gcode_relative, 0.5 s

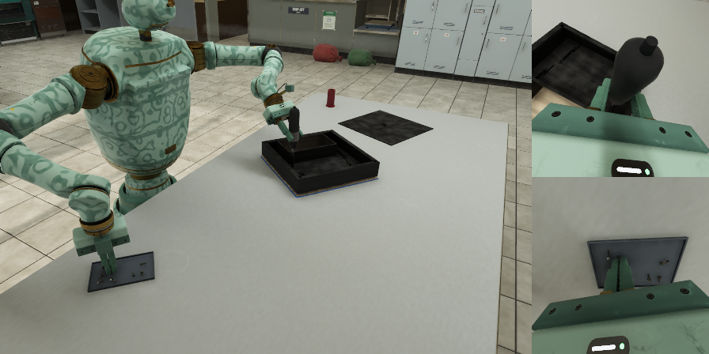R 433 -520 775, 0 0 -100, 55 83 0, 2. L 607 132 909, 73 -28 -62, -35 -94 1, 35. Base. Camera 1085 -910 1407, -43 75 -50, 87 49 0

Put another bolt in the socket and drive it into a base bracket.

T1 G91 G1 X-0.1 Y-0.6 Z0.0 A0.0 B0.0 C0.0 S0.0
T2 G91 G1 X-1.7 Y-0.7 Z-1.9 A0.0 B0.0 C0.0 S0.0
